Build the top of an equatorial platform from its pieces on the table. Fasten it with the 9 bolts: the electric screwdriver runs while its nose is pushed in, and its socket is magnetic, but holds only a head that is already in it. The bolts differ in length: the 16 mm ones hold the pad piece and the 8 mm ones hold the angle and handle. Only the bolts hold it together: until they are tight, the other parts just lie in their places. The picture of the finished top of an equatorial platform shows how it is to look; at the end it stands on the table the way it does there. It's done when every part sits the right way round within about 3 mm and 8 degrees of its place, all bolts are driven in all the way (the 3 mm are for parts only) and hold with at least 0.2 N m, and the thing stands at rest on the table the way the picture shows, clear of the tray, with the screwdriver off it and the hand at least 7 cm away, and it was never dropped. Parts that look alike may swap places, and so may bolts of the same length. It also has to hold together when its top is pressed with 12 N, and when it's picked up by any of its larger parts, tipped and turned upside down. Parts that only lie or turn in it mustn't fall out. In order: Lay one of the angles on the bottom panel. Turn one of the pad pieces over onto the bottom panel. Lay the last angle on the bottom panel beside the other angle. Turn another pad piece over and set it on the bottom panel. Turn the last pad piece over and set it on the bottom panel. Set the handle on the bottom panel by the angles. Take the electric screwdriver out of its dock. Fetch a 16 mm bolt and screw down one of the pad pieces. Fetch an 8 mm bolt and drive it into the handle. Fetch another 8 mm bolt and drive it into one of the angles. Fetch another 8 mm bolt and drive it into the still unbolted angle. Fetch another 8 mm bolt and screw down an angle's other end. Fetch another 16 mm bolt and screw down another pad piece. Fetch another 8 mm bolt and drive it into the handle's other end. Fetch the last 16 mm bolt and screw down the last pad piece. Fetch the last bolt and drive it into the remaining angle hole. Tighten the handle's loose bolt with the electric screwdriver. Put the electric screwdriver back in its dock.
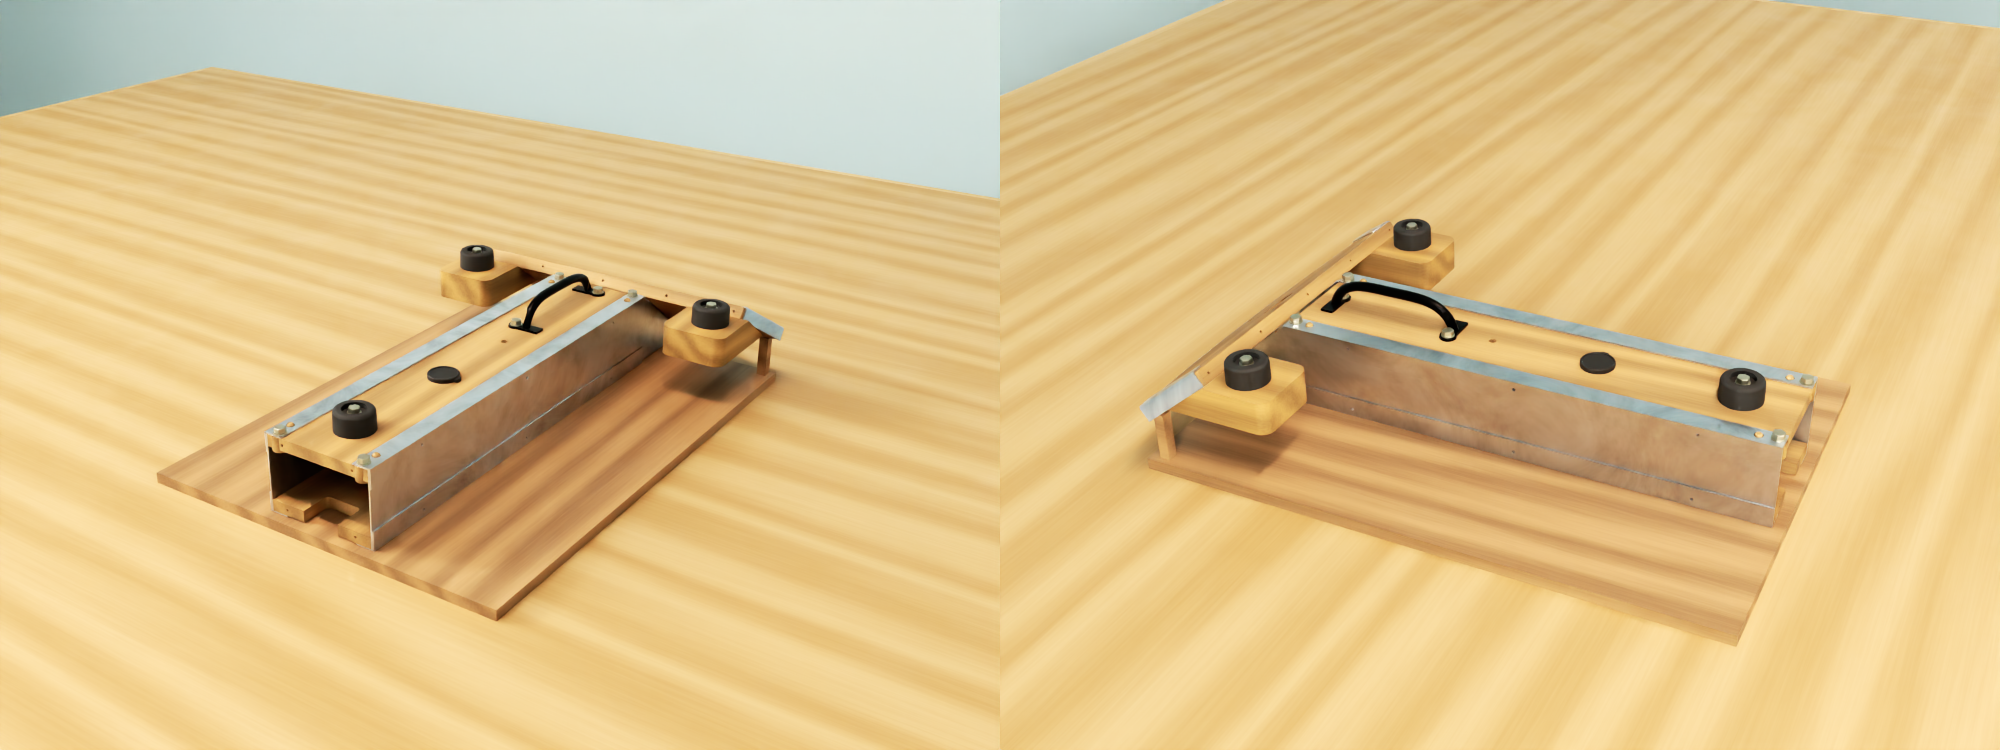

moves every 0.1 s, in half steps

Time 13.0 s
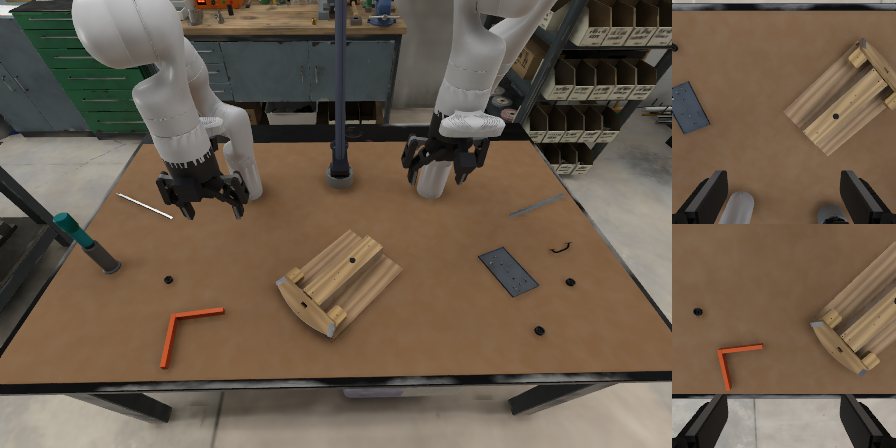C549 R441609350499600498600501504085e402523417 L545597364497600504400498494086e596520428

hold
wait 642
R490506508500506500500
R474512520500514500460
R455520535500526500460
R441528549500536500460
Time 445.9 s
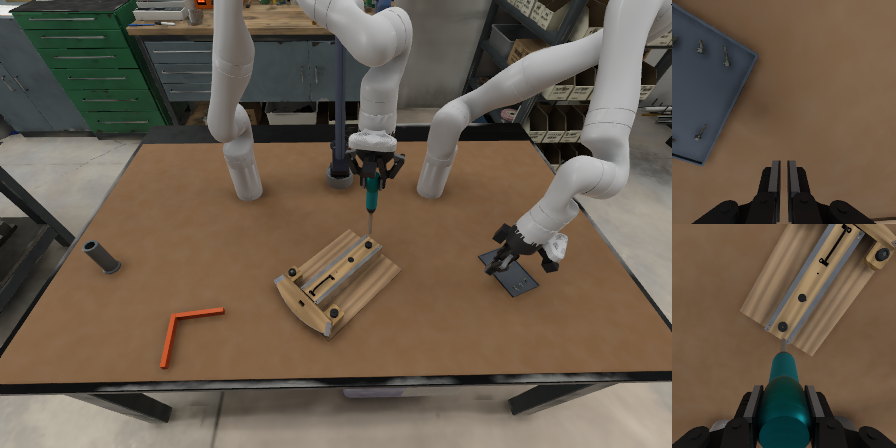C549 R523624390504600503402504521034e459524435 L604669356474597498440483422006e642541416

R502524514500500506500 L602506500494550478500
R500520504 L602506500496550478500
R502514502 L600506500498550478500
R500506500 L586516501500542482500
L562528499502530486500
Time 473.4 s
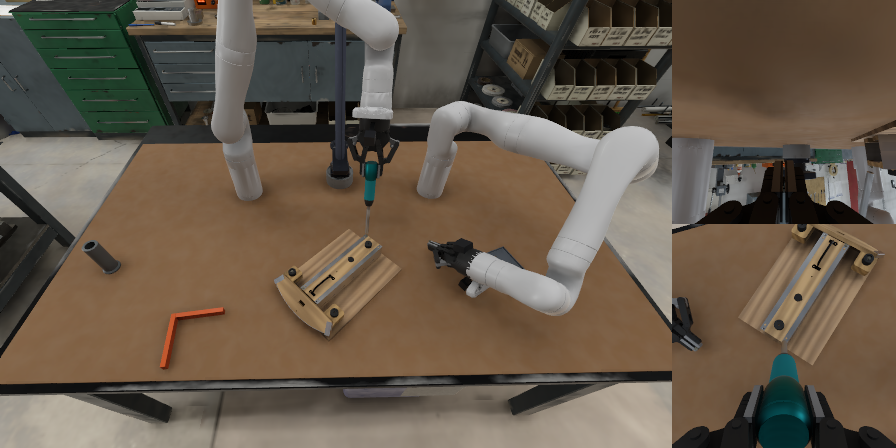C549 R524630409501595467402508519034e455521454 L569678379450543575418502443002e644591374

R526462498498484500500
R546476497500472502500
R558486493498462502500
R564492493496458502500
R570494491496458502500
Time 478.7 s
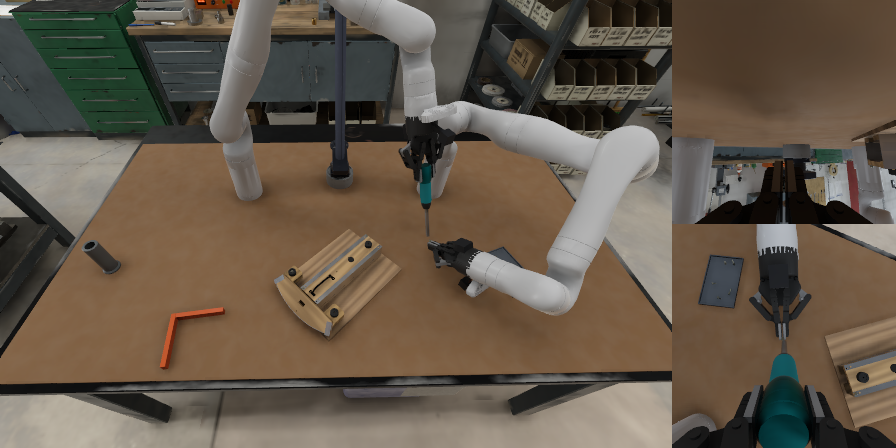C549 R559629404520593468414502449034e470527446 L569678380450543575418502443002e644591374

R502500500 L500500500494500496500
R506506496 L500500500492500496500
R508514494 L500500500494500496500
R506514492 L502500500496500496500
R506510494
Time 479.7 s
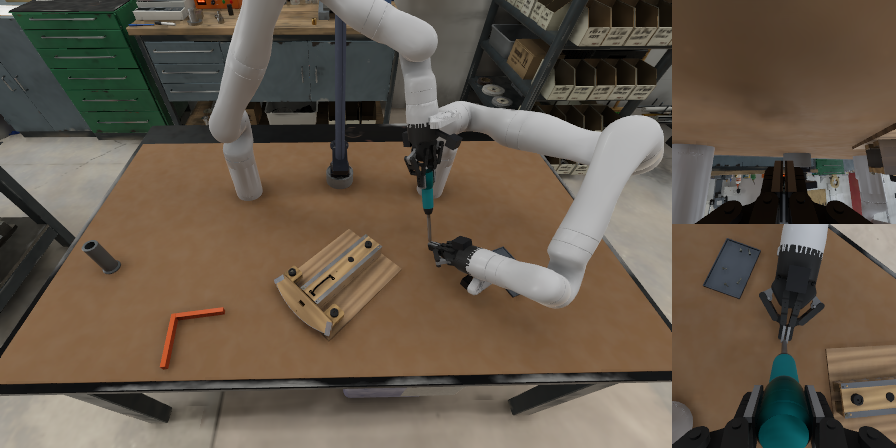C549 R561632403520593468431491428034e471528441 L570678380452549572418502443002e643587375

R500500496486436524500e491508432 L498498500498500500500
R498500498486434522500e491510434 L500498500496500498500
R500498498486434522500e491514432 L502498500492500496500
R500500498486436522500e495518430 L502498500490498494500
R500500498486436524500e501524430 L500498500490498494500
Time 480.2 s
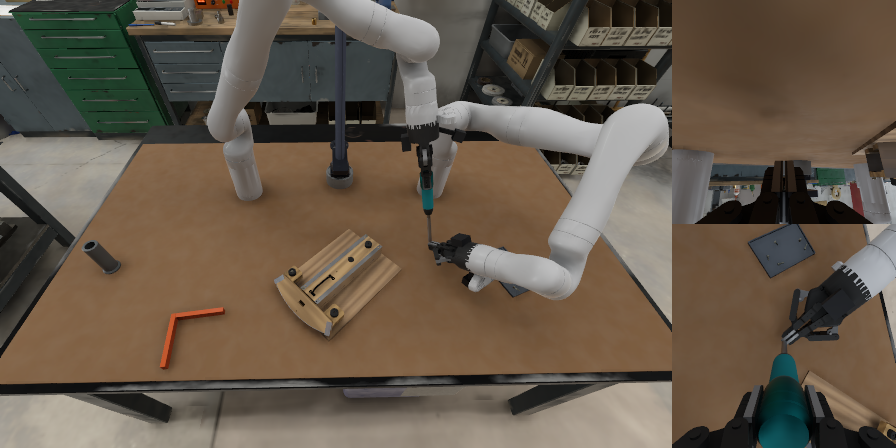C549 R560633403520593468487470405034e469531423 L570678380453556569418501443002e643582377

R500498498486436524500e501530428 L500496500490500494500
R500500498486436522500e503534426 L502498500490500494500
R500500498486436522500e507540430
R500500496488442522500e509542436
R500500496492464514500
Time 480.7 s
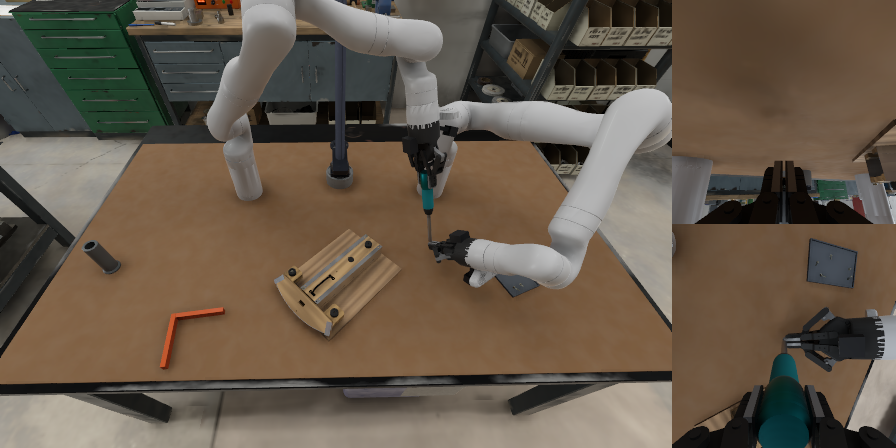C549 R560633403519593468545463418034e470541405 L570677380455561565418501443002e642576379

R500500498 L500500500
hold
hold
hold
hold
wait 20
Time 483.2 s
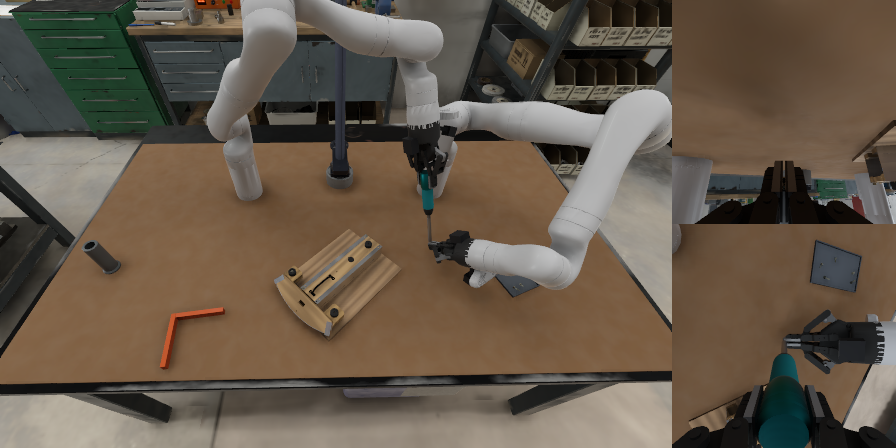C549 R560633403519593468547463420034e470541404 L570677379455561565418501443002e642577379

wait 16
L500500500500500500514
L500500500500500500503
hold
R494486502500500500500 L506490492502500498500
R486468504502500502500 L514476482502498496500
R470460488510500506500e470492482 L520472476504490488500
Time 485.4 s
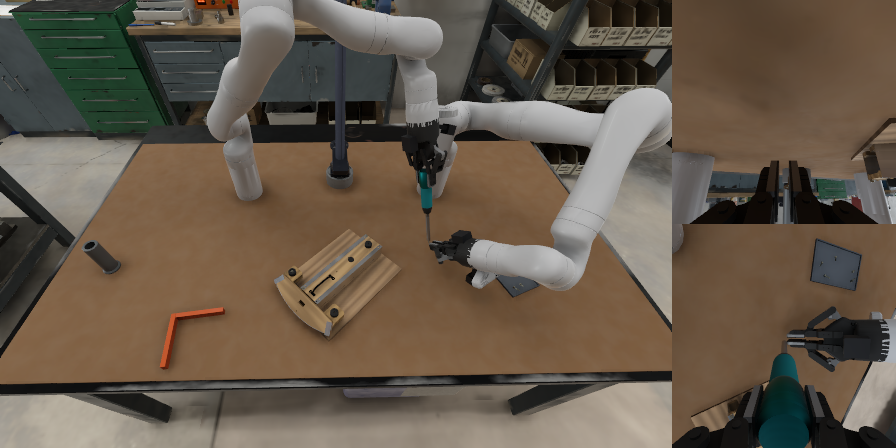C549 R559630403518593469547464419034e469540404 L571675378455561566418502442008e642575379

R449466469518500512500 L522478480508478476500
R435472447522502514500 L522488488511468466500
R433474447526500514500 L522496494513464462500
R431478445526500516500 L522500498513462462500
R433484445524500516500 L522500498513462462500
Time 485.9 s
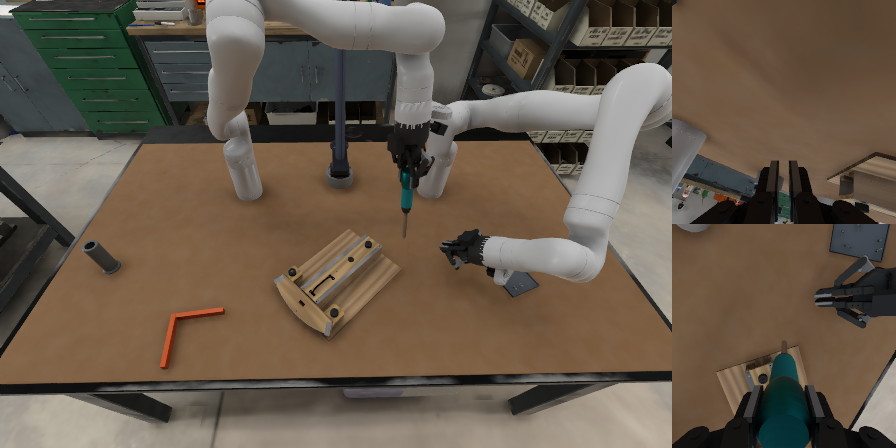C549 R543623391506599488550487414034e457542393 L578673374457568560442530424008e636565383

R443496453520500514500e477526454 L522500498513460462500
R455508465516500510500 L520500498511460462500
R474520478510500508500 L522500498511460462500
R488524490504500504500 L522498498511458464500
R496524498502500502500 L522500498509458464500
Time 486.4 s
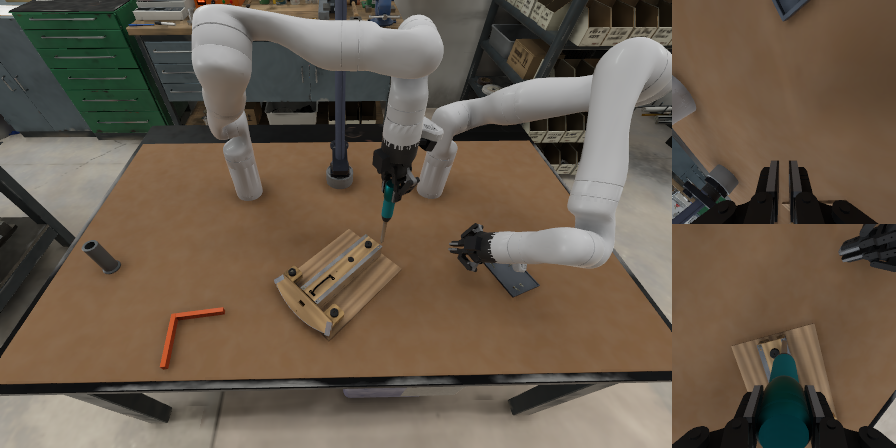C549 R533625384498600501550502414034e453547385 L586673373461576552488552416008e629555386

R498516498 L520500498509458464500
R500508498 L522500498509456466500
L522500498509456466500
L522500498509456468500
L522500498507454468500
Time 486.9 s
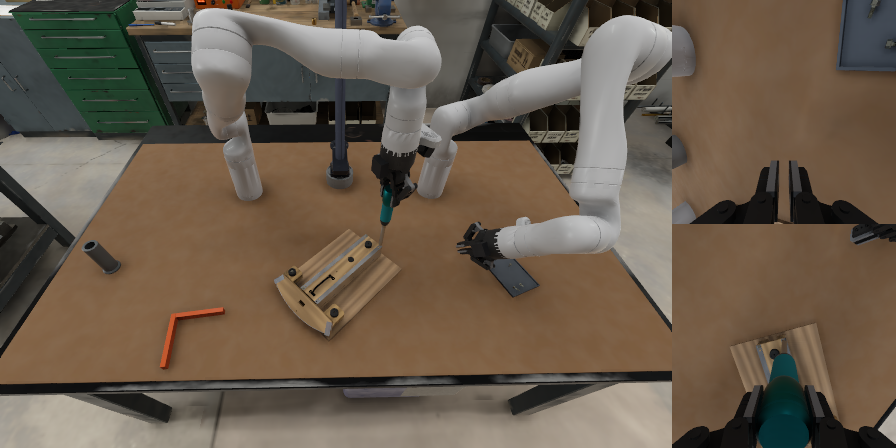C549 R533628383498600501550502414034e453548384 L593673374466583545539556427008e622548389

L522500498507454468500
L520500498507454468500
L522500496506454470500
L522500496506452470500
L522500498506452472500
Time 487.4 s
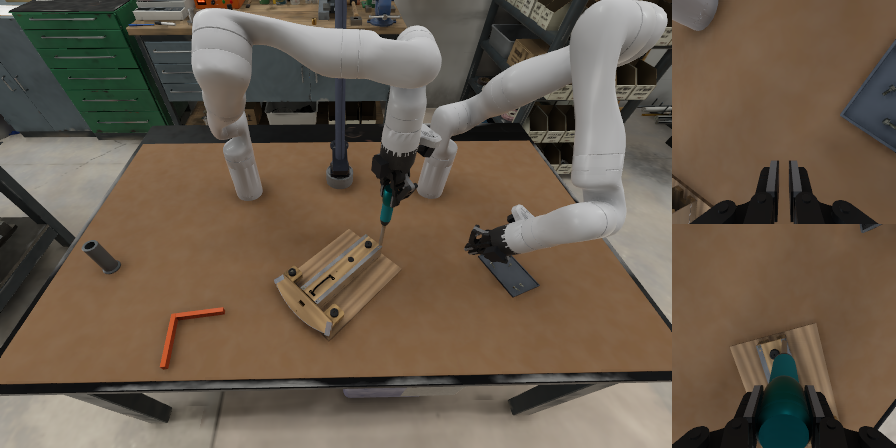C549 R533628383498600502550502414034e453548384 L600673374473589537580542457008e615542392

L520500498506452472500
L522500498506452472500
L520500498506452474500
L524500498504450474500
L520500498504450474500
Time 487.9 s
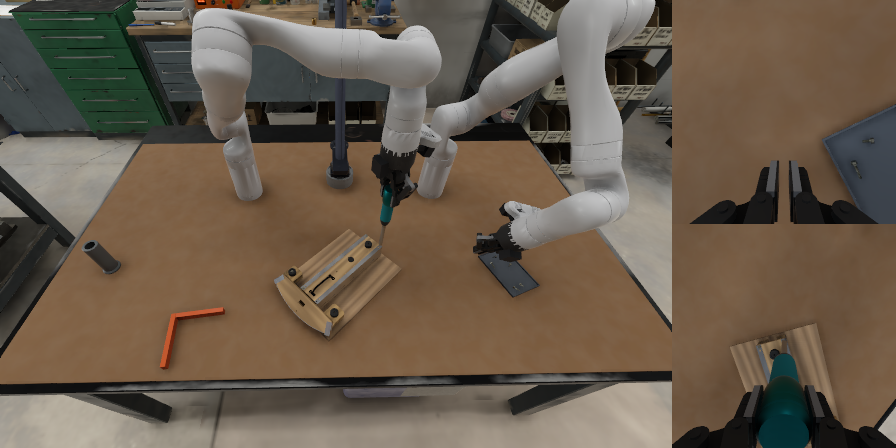C549 R533628383498600502550502414034e453548384 L607672376480593530598521500008e608538395

L520500498504448476500
L520500498504448476500
L522498496502448478500
L520500498502450478500
L524500498502448478500
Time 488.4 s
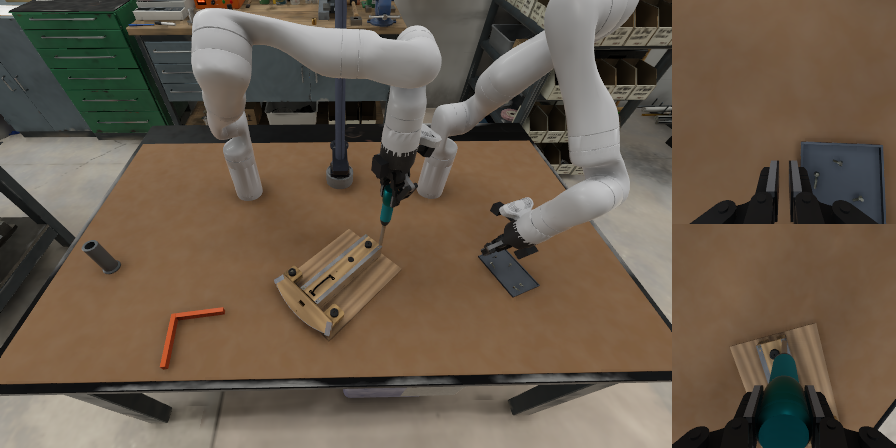C549 R533628383498600501550502414034e453548384 L612671377487596525588500547008e602535397

L520500498502448480500
L522498496500448480500
L520500498500448482500
L522500498498446482500
L522500498498446482500
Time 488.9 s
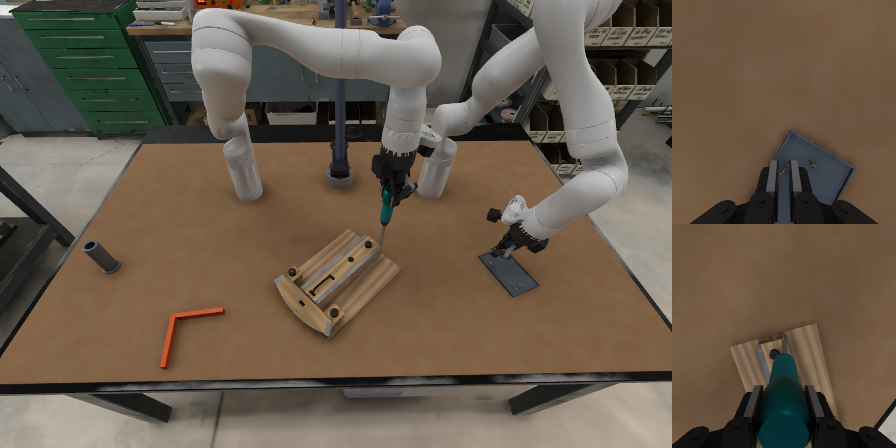C549 R533628383498600502550502414034e453548384 L616670378493598520554487583008e597533398

L520500498498446484500
L520502498498446486500
L522500496498446486500
L522500498498446486500
L522500498496446488500
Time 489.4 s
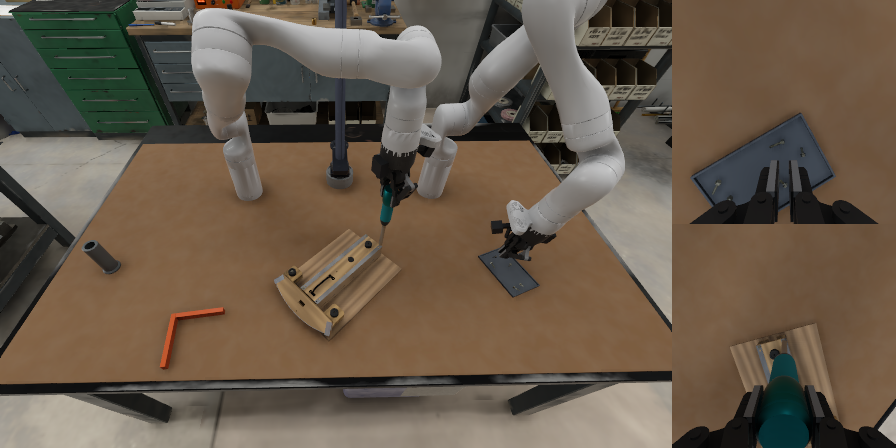C549 R533628383498600501550502414034e453548384 L619670378497599515504485599008e592532399

L520500498494446488500
L520500498494446488500
L520498498494446490500
L524498498494444492500
L522500498494444492500e482504494
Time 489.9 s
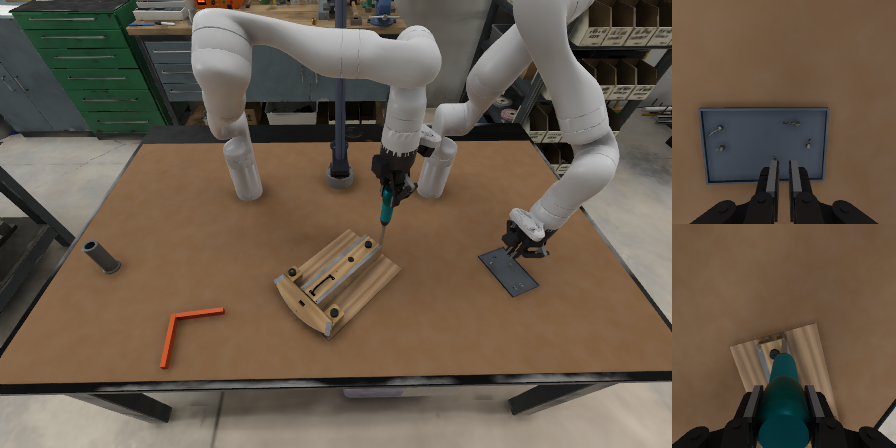C549 R533628383498600501550502414034e453548384 L623670377500600509454492588008e589532400

L520510498494452494500
L514522500496462496500
L510528500498474496500
L504530500498488498500
L500524500
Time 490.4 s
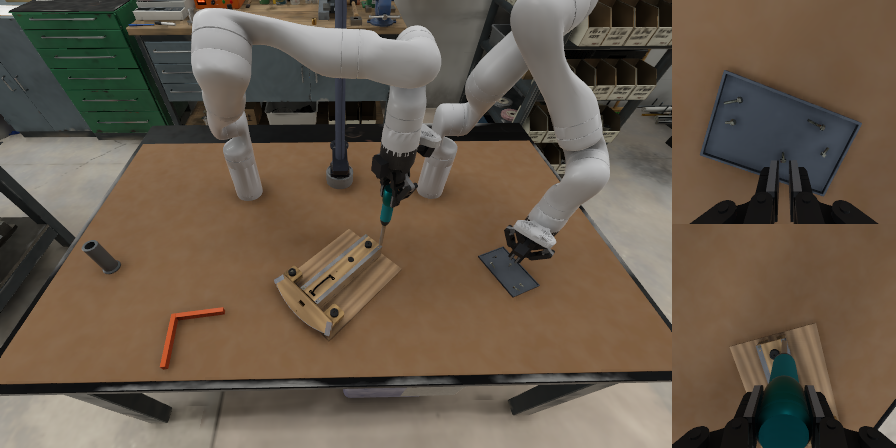C549 R533628383498600501550502414034e453548384 L625676376502600505429498570008e588535395

L500516500
hold
L502502500
hold
L500500500
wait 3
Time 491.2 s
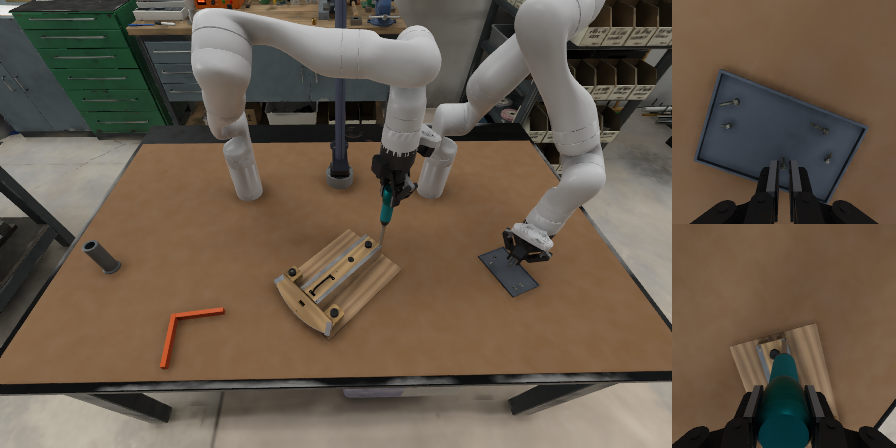C549 R533628383498600501550502414034e453548384 L625678376502600505429498570008e589536394

hold
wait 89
R500498502 L500504500
R500500504 L498518498
R500502506 L498526500
L498524500
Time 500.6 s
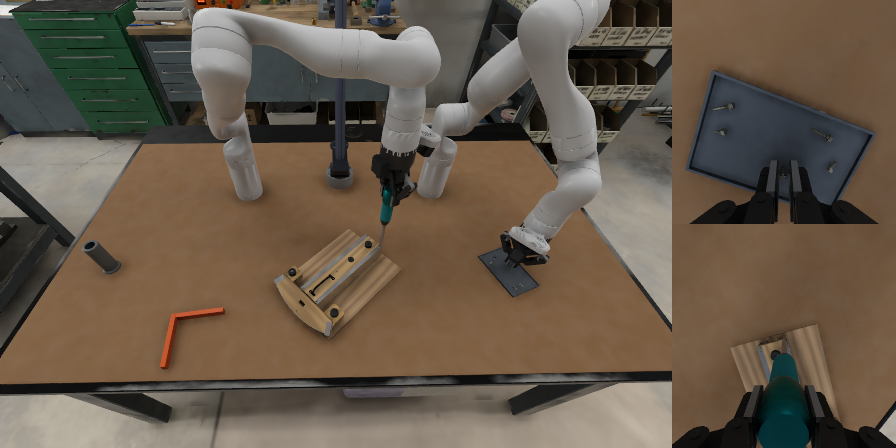C549 R533629384498600501550502414034e453548384 L625682376502600505429498570008e590538392

L502518500
L500514500
L500510500
hold
hold
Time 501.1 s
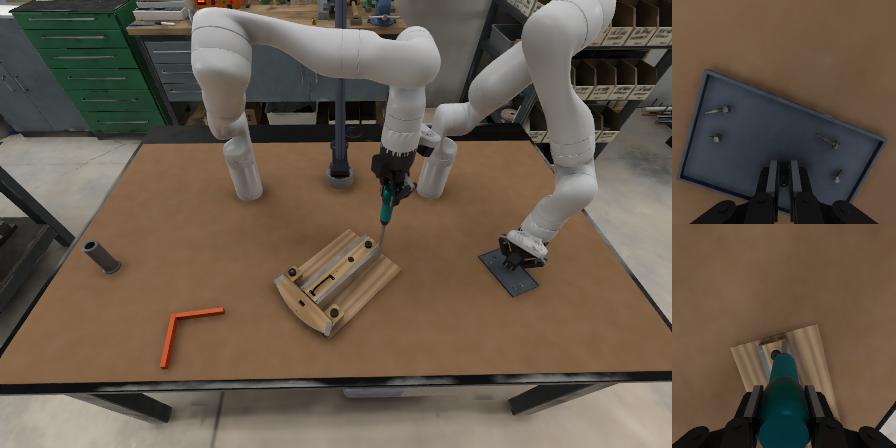C549 R533628384498600501550502414034e453547384 L625685375502600505429498570008e592539390

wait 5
R500500500
R500502500
R500504500
hold
R500502500
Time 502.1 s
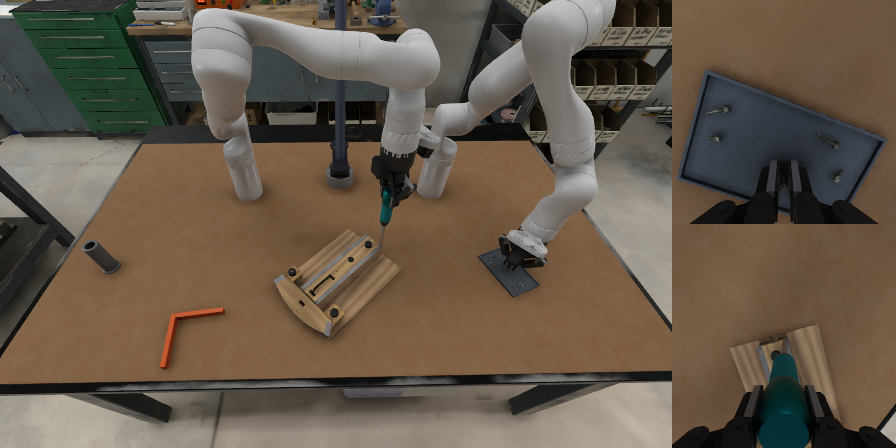C549 R533629384498600501550502414034e453548384 L625685375502600505429498570008e592539390

R500502500
hold
hold
R500498500
hold
Re502478526
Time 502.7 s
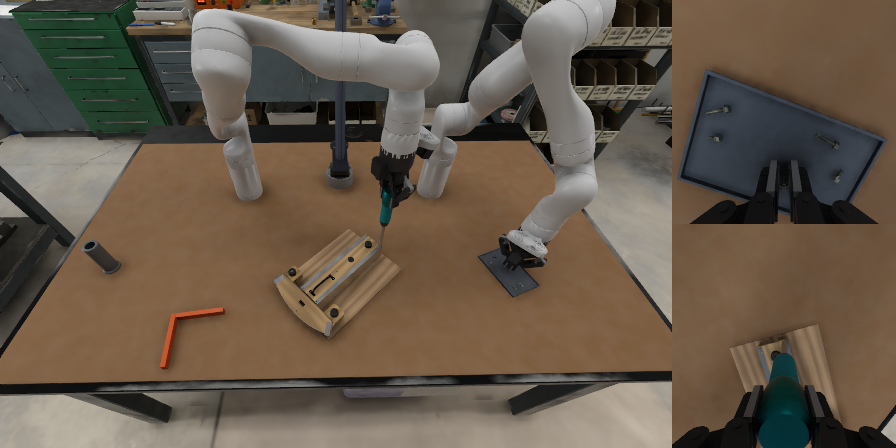C549 R533630384498600502550502414034e453548384 L625685375502600505429498570008e592539390

hold
hold
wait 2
R500498500
R500506500 L500504500
R500512500 L500506500
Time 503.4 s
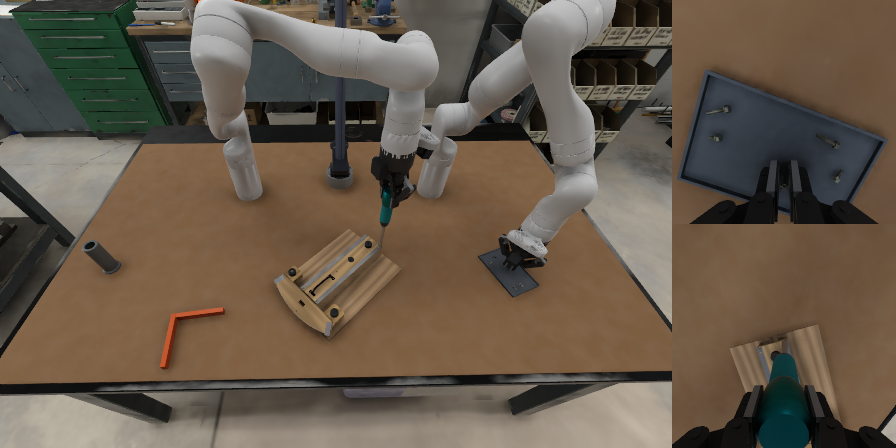C549 R533630384498600501550502414034e453545387 L625685375502600505429498570008e592539390

R500518500 L500506500
R498526500 L500504500500500500495
R498524500
R498526500
L500504500500500500494
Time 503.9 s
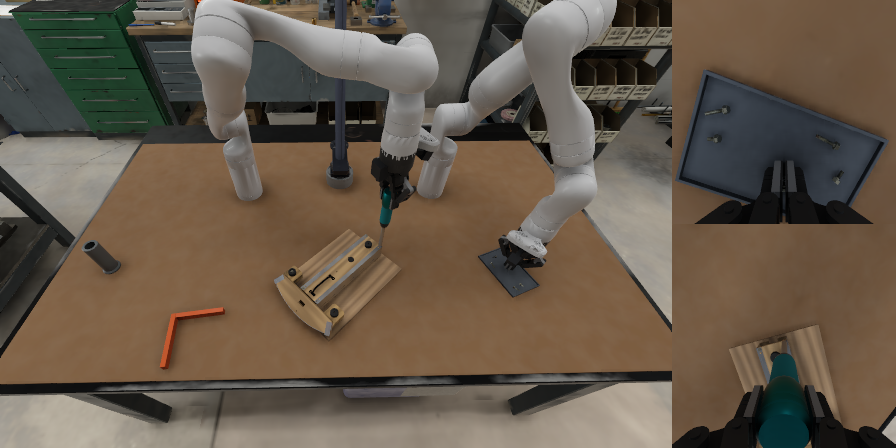C549 R533631384498600501550502414034e454545387 L625685375502600505429498570002e592539389

L500500500
hold
hold
R498528498 L500504500
hold
